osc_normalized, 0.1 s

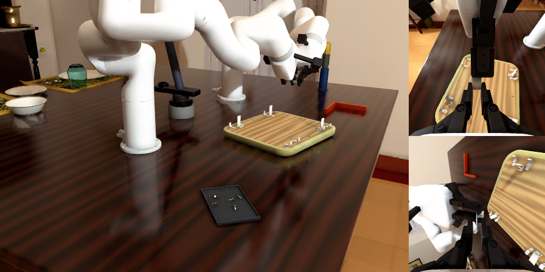R 423 -20 212, 0 82 -57, 1 -57 -82, 14. L 430 35 187, 0 -83 -56, -100 0 1, 14. Camera 766 -1201 454, -45 82 -35, 88 48 0

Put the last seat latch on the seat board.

[0.000, 0.000, 0.000, 0.000, 0.000, 0.000, 1.00, 0.000, 0.000, 0.000, 0.000, 0.000, 0.000, 1.00]
